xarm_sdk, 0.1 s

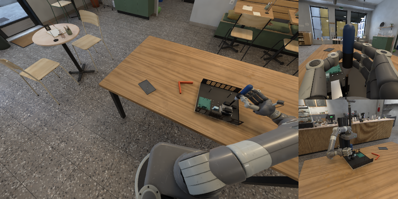R 575 -345 180, 49 86 15, 87 -50 -1, 26, tips 0 -26 176, 30 22 177, 0 23 177, -30 23 178. Base. Head 12 56. Camera 9 171 787, 55 12 -83, 21 -98 0
arm.set_servo_cartesian([574.5, -345.4, 180.3, -4.9, -81.5, -114.9])
arm.set_gripper_position(143)
arm.move_thumb(0.0, -26.0, 175.6)
arm.move_index(30.3, 21.7, 177.2)
arm.move_middle(0.0, 22.8, 177.4)
arm.move_ring(-30.3, 23.0, 177.9)
base.move(0.0, 0.0, 0.0)
head.move(12.0, 56.0)

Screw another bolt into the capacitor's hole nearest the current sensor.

arm.set_servo_cartesian([574.4, -344.6, 178.1, -5.1, -81.6, -114.8])
arm.set_gripper_position(60)
arm.move_thumb(0.0, -2.4, 166.4)
arm.move_index(30.3, 9.8, 172.5)
arm.move_middle(0.0, 7.6, 172.3)
arm.move_ring(-30.3, 10.1, 173.2)
